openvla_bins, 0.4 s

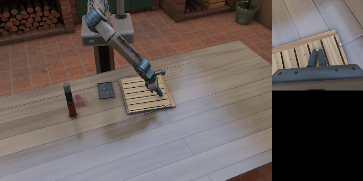R 145 19 1560, 49 66 58, -1 66 -75, 6. Base. Camera 1097, 0 -75 -66

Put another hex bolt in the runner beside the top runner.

128 130 129 128 129 127 8 128 128 128
